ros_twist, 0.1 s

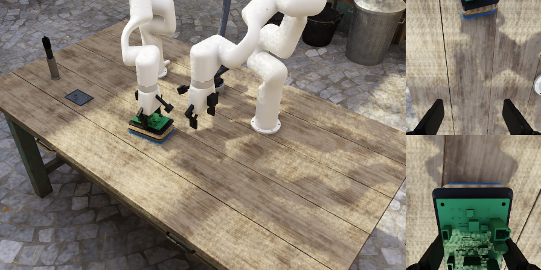R 392 -19 826, 1 0 -100, 98 19 1, 84. L 400 261 971, 0 0 -100, -100 0 0, 89. Camera 1283 988 1878, -59 -48 -65, -63 77 0

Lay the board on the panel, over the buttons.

right_twist: {linear: {x: 0.000, y: 0.000, z: 0.000}, angular: {x: 0.00, y: 0.00, z: 0.00}}
right_gripper: {position: 0.089}
left_twist: {linear: {x: 0.000, y: 0.000, z: 0.000}, angular: {x: 0.00, y: 0.00, z: 0.00}}
left_gripper: {position: 0.089}
